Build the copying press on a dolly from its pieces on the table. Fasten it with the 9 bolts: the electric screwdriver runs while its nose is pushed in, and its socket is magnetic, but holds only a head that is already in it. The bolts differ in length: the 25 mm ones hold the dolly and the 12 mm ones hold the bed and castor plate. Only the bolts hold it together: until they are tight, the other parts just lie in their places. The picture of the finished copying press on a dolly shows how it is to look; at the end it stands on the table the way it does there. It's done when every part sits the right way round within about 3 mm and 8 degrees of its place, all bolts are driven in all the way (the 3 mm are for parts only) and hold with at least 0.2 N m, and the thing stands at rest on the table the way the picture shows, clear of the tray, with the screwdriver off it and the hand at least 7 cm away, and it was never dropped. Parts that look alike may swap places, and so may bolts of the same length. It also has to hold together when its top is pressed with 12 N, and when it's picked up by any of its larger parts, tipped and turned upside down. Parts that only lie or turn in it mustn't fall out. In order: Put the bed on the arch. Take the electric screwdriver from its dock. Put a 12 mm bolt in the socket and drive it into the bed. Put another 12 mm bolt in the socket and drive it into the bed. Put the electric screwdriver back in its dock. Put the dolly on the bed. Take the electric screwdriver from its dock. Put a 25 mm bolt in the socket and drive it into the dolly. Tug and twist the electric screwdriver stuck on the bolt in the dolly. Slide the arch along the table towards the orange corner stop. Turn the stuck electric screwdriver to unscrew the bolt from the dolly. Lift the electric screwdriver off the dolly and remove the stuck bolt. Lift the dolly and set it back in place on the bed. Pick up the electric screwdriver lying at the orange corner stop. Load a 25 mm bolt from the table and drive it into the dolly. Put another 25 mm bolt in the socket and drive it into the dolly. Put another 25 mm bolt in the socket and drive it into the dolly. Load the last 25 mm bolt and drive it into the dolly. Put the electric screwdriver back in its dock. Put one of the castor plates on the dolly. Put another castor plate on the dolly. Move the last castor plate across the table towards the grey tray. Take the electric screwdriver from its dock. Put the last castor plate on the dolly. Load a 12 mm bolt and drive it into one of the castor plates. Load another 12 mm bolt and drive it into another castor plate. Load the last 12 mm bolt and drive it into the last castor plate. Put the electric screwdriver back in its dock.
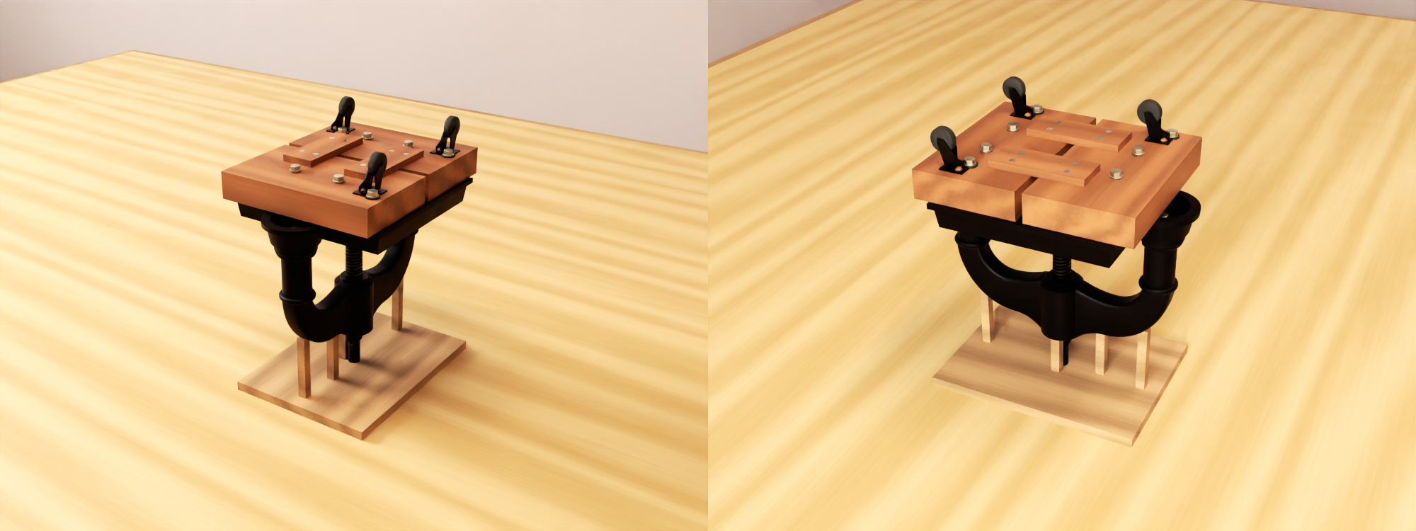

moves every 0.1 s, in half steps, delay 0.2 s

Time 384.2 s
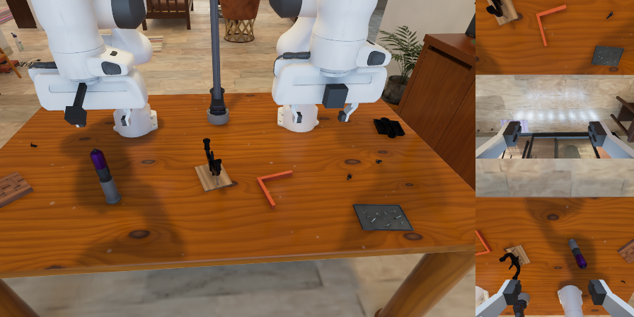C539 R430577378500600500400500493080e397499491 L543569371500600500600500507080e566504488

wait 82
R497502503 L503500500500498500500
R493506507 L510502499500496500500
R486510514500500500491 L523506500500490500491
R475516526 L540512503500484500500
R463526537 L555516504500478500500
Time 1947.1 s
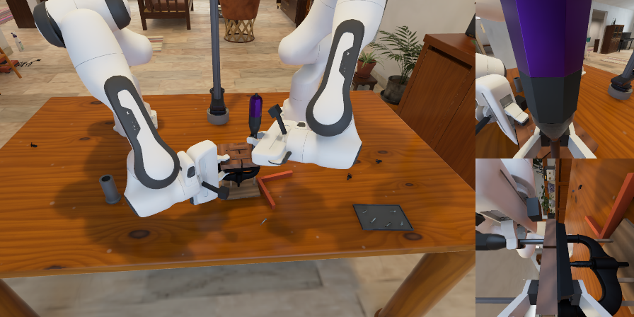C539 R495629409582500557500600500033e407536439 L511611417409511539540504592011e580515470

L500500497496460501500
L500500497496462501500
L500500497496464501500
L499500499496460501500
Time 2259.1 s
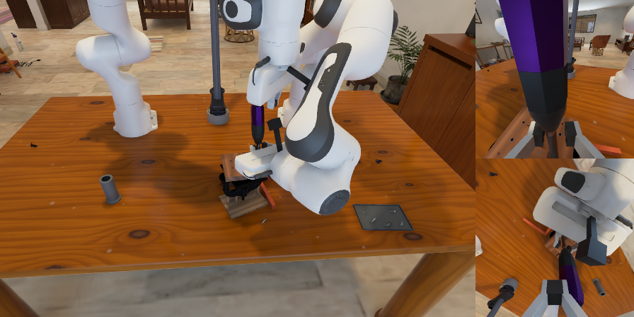C539 R524580407500600500444500417000e424513472 L516611406454516587588504546016e578537449

hold
L500500503500498500500
R499500501 L499500501501490501500e513492507
R499500504 L497500503500482503500
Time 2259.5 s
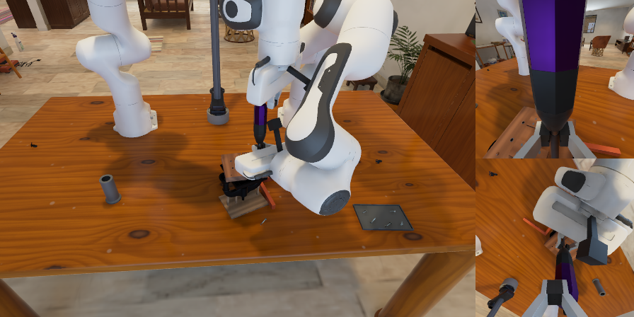C539 R524580407500600500444500417000e424513472 L516611406453517587588503547011e578537450

R497500506 L496500501500474503500
R496500507 L494500503501466501500
R496500507 L494500500501464501500
R496500507 L494500500499464501500
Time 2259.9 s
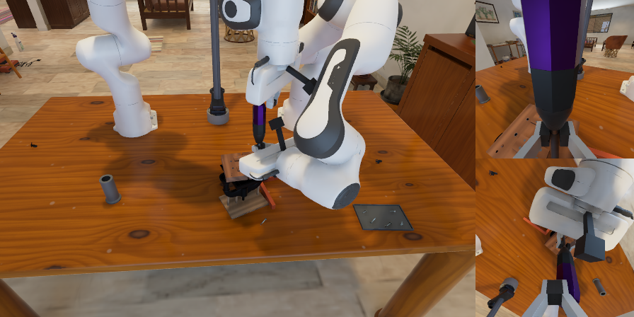C539 R523580408500600500444500417000e423512473 L515611406441516579580503560011e581534452

R493502507 L494500500499464501500
R492500506 L499500499500462500500
R493498504 L497500497500462500500
R493498504 L497500497500464500500
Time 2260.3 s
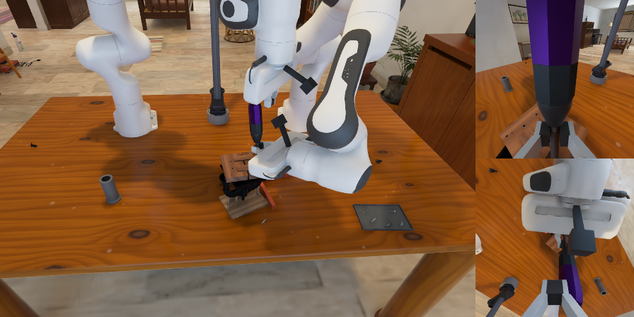C539 R522581409500600500444500417000e422511474 L514611406421516560561504579010e583525459

R493500504 L496500499503466500500
R492500503 L496500499503464500500
R492500503 L496500499501464501500
R492500503 L497498500501464501500
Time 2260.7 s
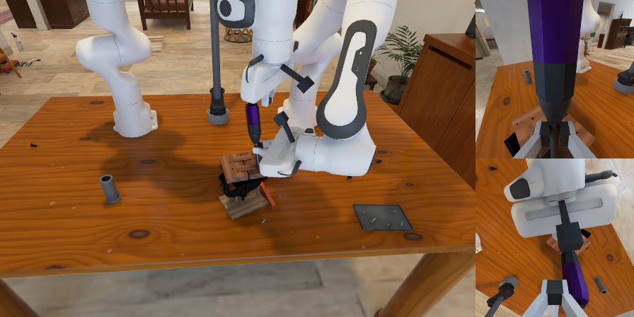C539 R520580410500600500444500417000e421510476 L514611405408516536537504593011e583518467

R492500503 L497500500501464501500
R490500501 L496500499501464501500
R492500500 L496500499503464500500
R492500500 L496500499503466500500
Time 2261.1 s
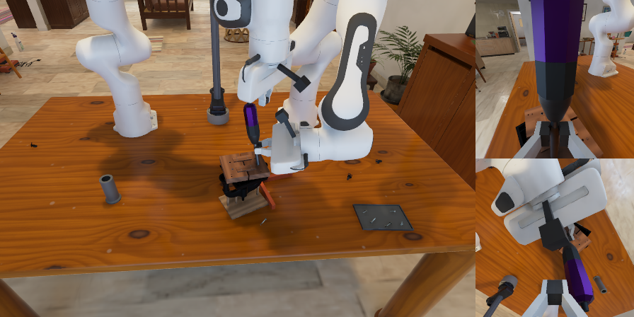C539 R518580411500600500444500417000e420509477 L514611404402516509510504599011e581512474

R492500500 L496500499501466501500
R490500499 L497500500501464501500
R490500499 L494500500501464501500
R490500499 L494500500501464501500
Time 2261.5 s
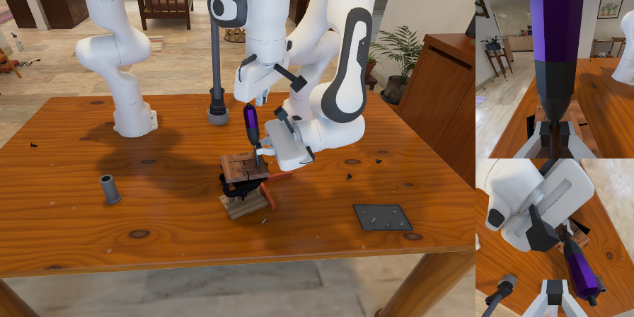C539 R516580411500600500444500417000e419508478 L514611403403516483483504599011e578507481

R493500499 L496500496501464501500
R493500499 L499498496501466501500
R494500497 L496498499500474503500
R496500496 L497498500499482501500
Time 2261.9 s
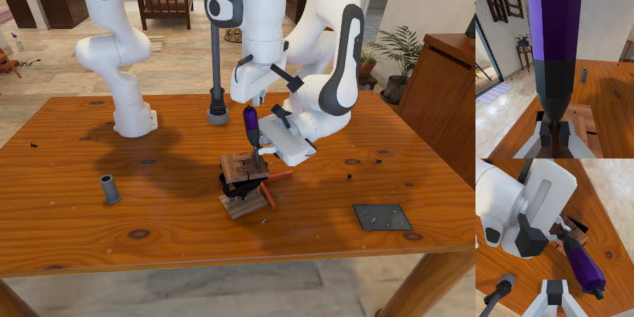C539 R514581410500600500444500417000e418507479 L514611402412517455454503589011e572503489

hold
L494500500501498501523
hold
hold
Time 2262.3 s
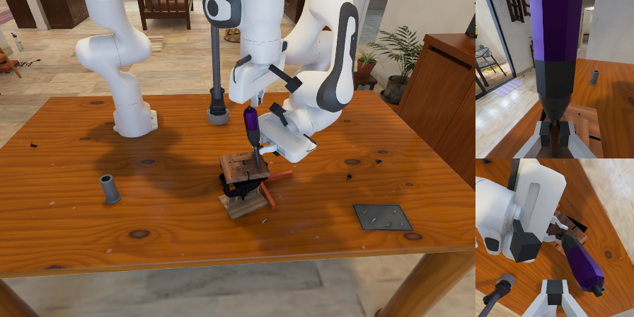C539 R514581410500600500444500417000e417507479 L515611402417517447447504585011e570502491

hold
hold
hold
L503500500500504500500
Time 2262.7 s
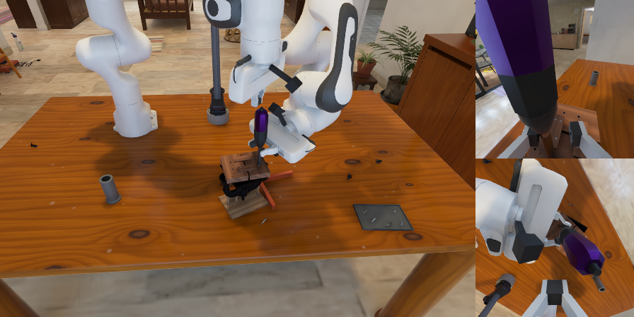C539 R514581410500600500444500417000e417507479 L514611402417516447447503585034e570503491

L501500501500514500500
L499500501501526501500
L499498501503540503500
L500500503504550501500
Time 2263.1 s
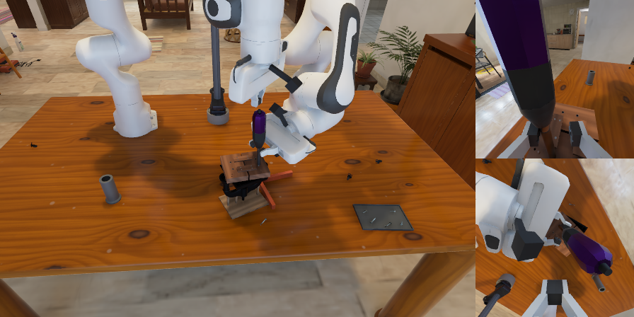C539 R514581410500600500444500417000e417507479 L514611402413516453453503588034e571503490

L500500503504556501500
L500500503504556501500
L501500504503554500500
L501500504503554500500
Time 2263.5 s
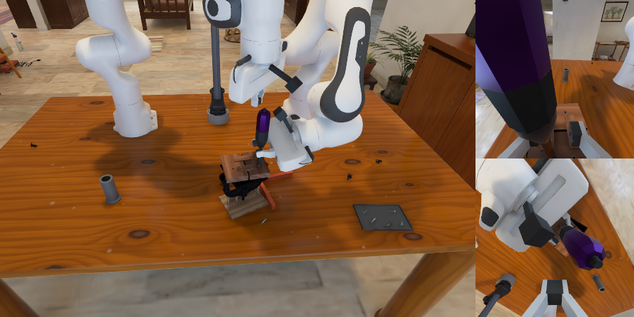C539 R514581410500600500444500417000e417507479 L513611403402516489489499599034e577507482

L501500504504556501500e529544445
L503502503506556500500
L503500503504554501500
L500498503504554501500
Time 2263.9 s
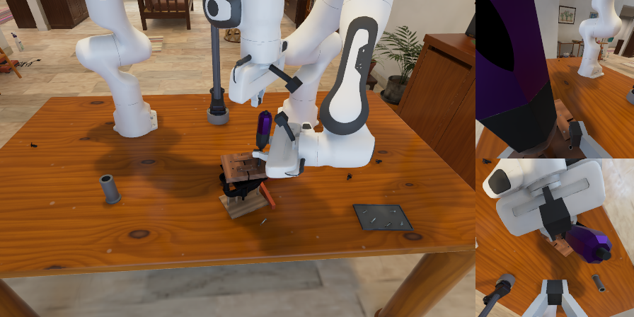C539 R514581410500600500444500417000e417507479 L514611404406515530529496595034e583515470

L500500503504554501500
L500500503504554501500
L500500500504554501500
L500500500504552501500
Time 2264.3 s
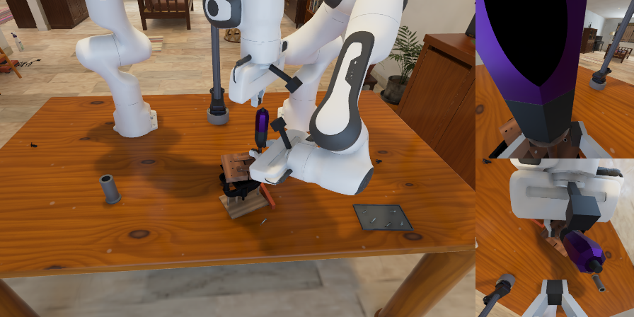C539 R514581410500600500444500417000e417507479 L515611405429514569568493573034e584530456

L500500500504542501500
L499500501504528501500
L499498501501514501500
hold
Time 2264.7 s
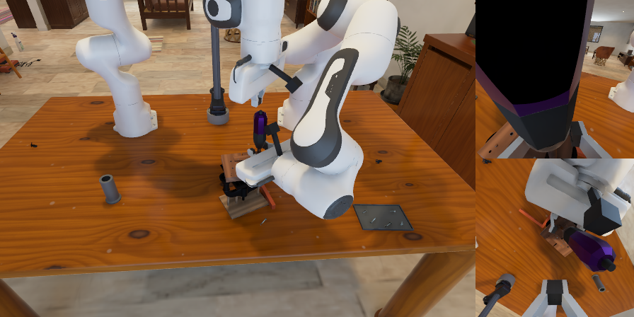C539 R514581410500600500444500417000e417507479 L515611405451512586586491550034e580540449

hold
hold
hold
hold
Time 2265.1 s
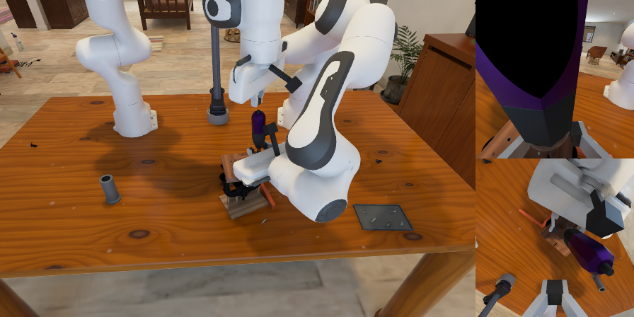C539 R514581410500600500444500417000e417507479 L515611405454511588588491547034e579542447

hold
L500500500
hold
hold
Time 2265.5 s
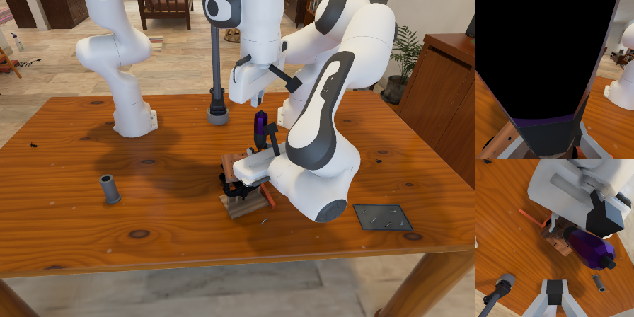C539 R514581410500600500444500417000e417507479 L515611405454511588588491547034e579542447

hold
hold
hold
hold
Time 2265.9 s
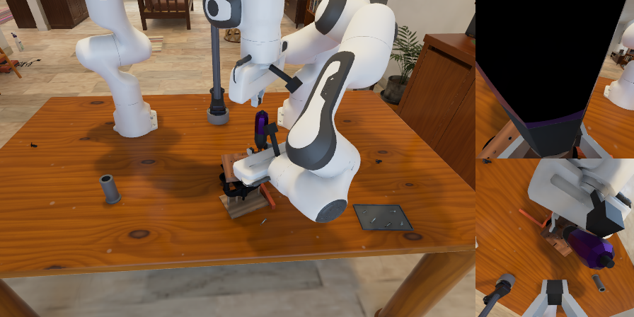C539 R514581410500600500444500417000e417507479 L515611405454511588588491547034e579542447

hold
hold
hold
hold
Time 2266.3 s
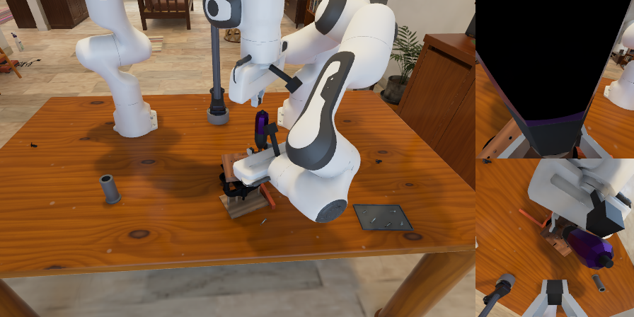C539 R514581410500600500444500417000e417507479 L515611405454511588588492547034e579542447

hold
hold
hold
hold
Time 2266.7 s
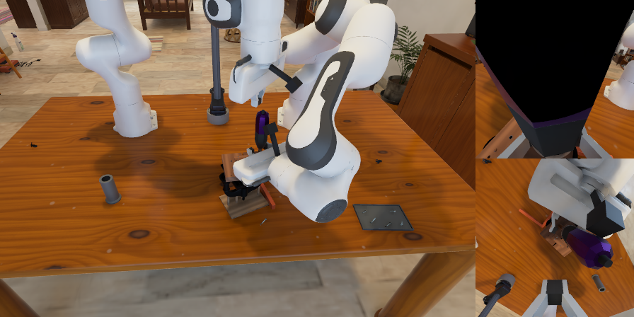C539 R514581410500600500444500417000e417507479 L515611405454511588588491547034e579542447

hold
hold
hold
hold
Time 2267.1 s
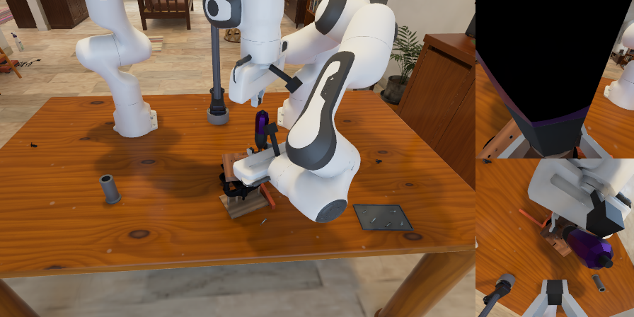C539 R514581410500600500444500417000e417507479 L515611405454511588588492547034e579542447

hold
hold
hold
hold
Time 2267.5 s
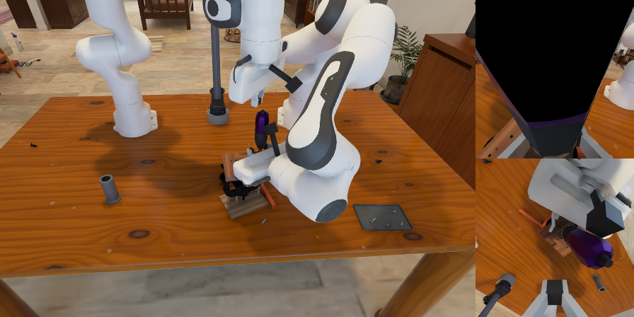C539 R514581410500600500444500417000e417507479 L515611405454511588588492547034e579542447

hold
hold
hold
hold
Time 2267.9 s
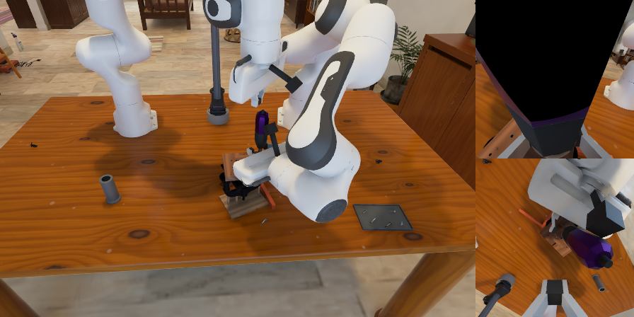C539 R514581410500600500444500417000e417507479 L515611405454511588588491547034e579542447

hold
hold
hold
hold
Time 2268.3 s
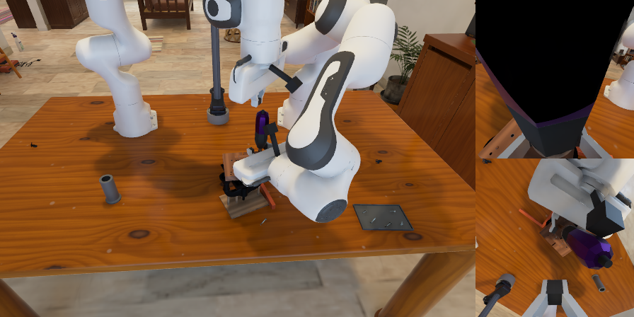C539 R514581410500600500444500417000e417507479 L515611405454511588588492547034e579542447

hold
hold
hold
hold
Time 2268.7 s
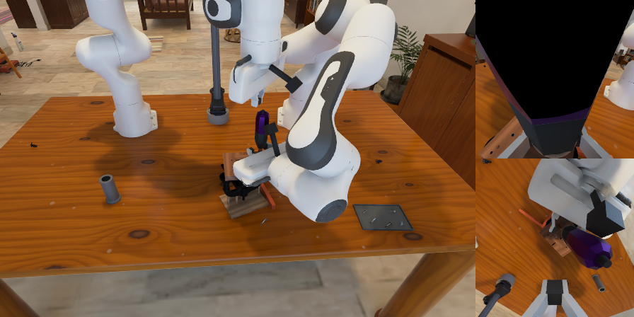C539 R514581410500600500444500417000e417507479 L515611405454511588588491547034e579542447

hold
hold
hold
hold
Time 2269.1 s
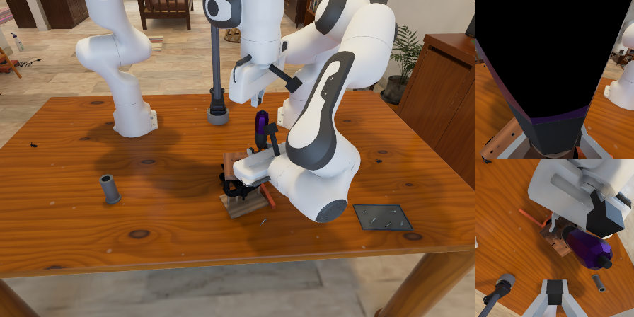C539 R514581410500600500444500417000e417507479 L515611405454511588588492547034e579542447

hold
hold
hold
hold
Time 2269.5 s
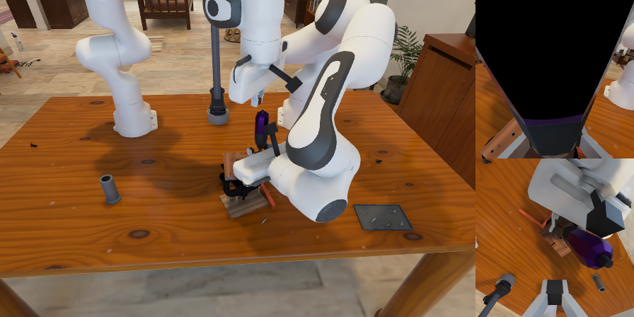C539 R514581410500600500444500417000e417507479 L515611405454511588588491547034e579542447

hold
hold
hold
hold
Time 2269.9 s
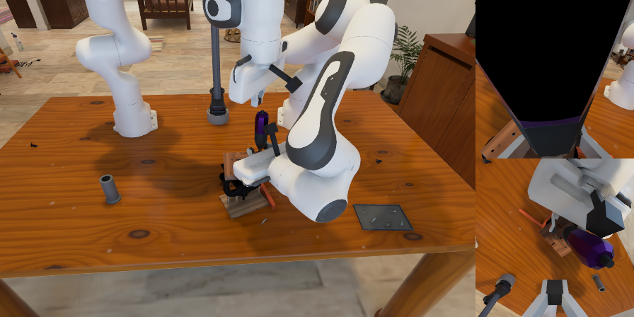C539 R514581410500600500444500417000e417507479 L515611405454511588588492547034e579542447

hold
hold
hold
hold
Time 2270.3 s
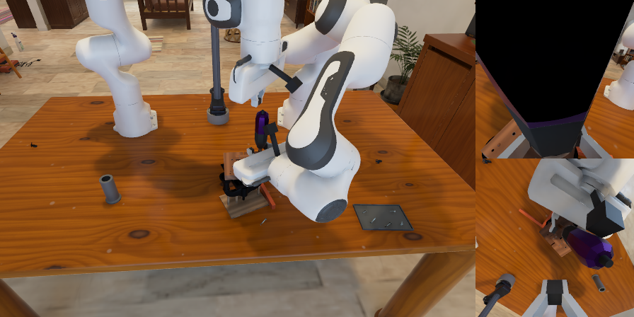C539 R514581410500600500444500417000e417507479 L515611405454511588588492547034e579542447

hold
hold
hold
hold
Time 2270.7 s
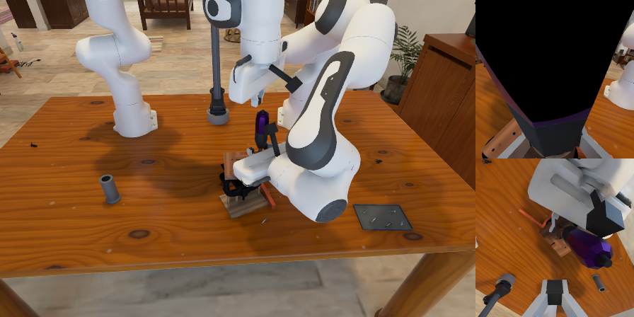C539 R514581410500600500444500417000e417507479 L515611405454511588588492547034e579542447

hold
hold
hold
hold
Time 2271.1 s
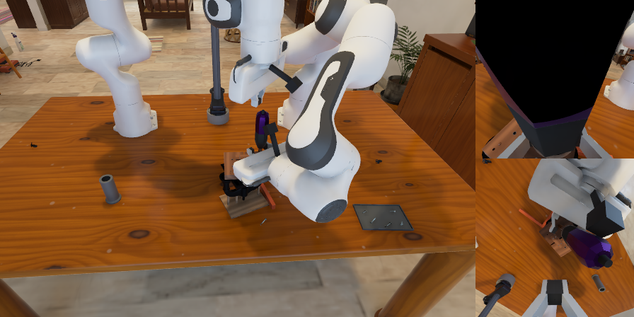C539 R514581410500600500444500417000e417507479 L515611405454511588588492547034e579542447

hold
hold
hold
hold
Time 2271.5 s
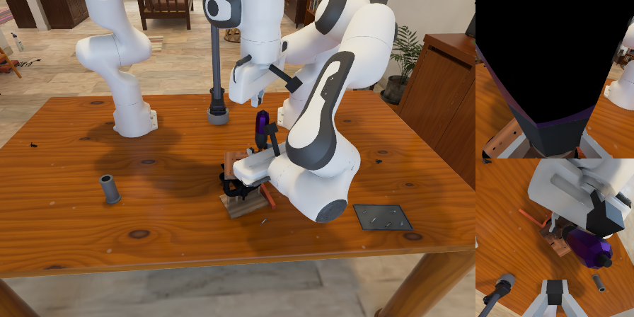C539 R514581410500600500444500417000e417507479 L515611405454511588588492547034e579542447

hold
hold
hold
hold
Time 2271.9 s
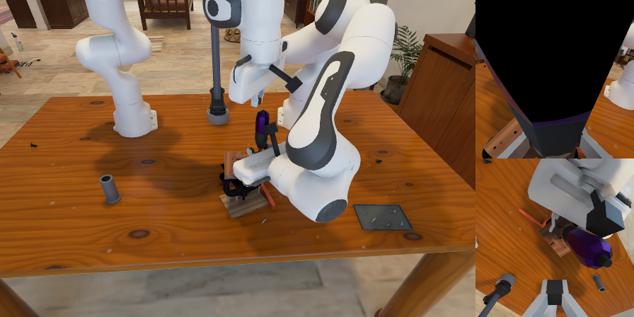C539 R514581410500600500444500417000e417507479 L515611405454511588588492547034e579542447

hold
hold
hold
hold
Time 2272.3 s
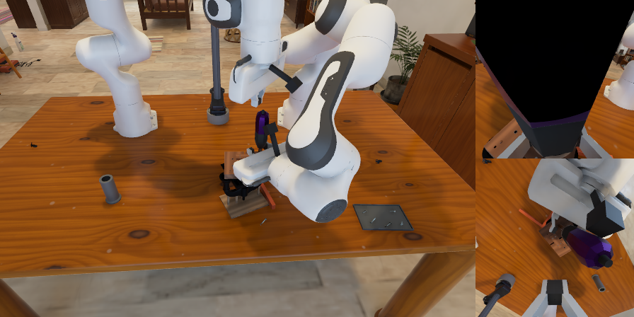C539 R514581410500600500444500417000e417507479 L515611405454511588588492547034e579542447

hold
hold
hold
hold
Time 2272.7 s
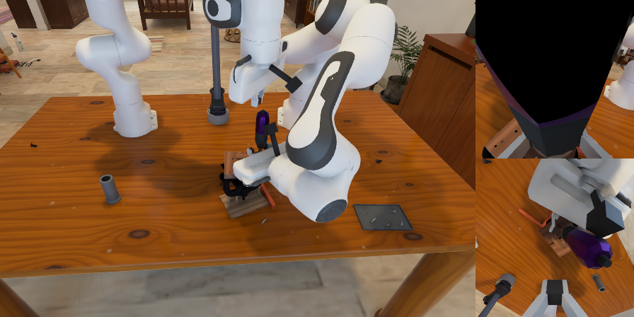C539 R514581410500600500444500417000e417507479 L515611405454511588588492547034e579542447

hold
hold
hold
hold
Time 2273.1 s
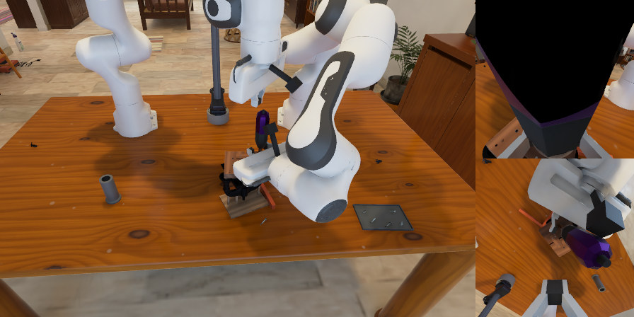C539 R514581410500600500444500417000e417507479 L515611405454511588588492547034e579542447

hold
hold
hold
hold
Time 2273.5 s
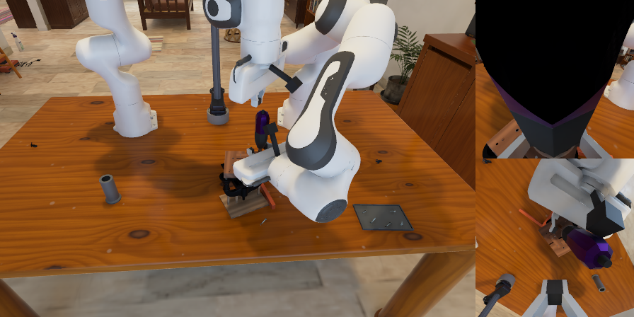C539 R514581410500600500444500417000e417507479 L515611405454511588588492547034e579542447

hold
hold
hold
hold
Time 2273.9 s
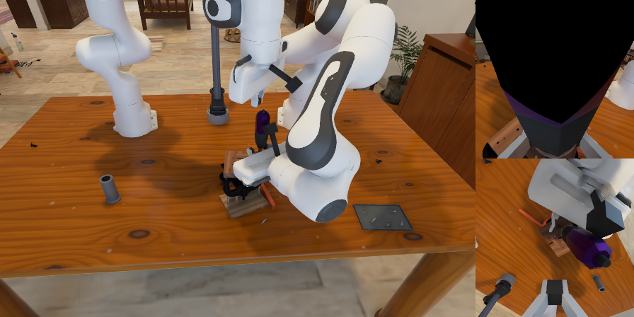C539 R514581410500600500444500417000e417507479 L515611405454511588588492547034e579542447

hold
hold
hold
hold
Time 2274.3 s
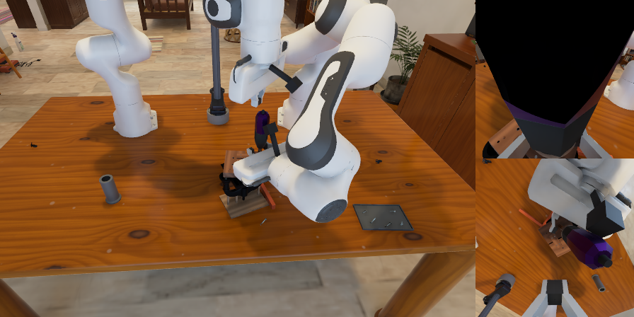C539 R514581410500600500444500417000e417507479 L515611405454511588588492547034e579542447

hold
hold
hold
hold
